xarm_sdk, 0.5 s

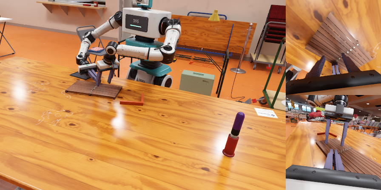R 463 -25 37, 16 94 -29, 99 -17 0, 6. L 475 42 50, -6 -37 -93, 99 -17 0, 71. Base. Camera 1262 975 570, -71 -55 -44, -64 77 7
right.set_servo_cartesian([463.0, -25.2, 37.1, -179.6, -73.3, 80.0])
right.set_gripper_position(40)
left.set_servo_cartesian([475.0, 41.6, 49.7, 179.9, 21.9, 80.1])
left.set_gripper_position(470)
base.move(0.0, 0.0, 0.0)

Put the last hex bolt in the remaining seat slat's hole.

right.set_servo_cartesian([462.9, -25.3, 31.3, -179.6, -73.3, 80.0])
right.set_gripper_position(1)
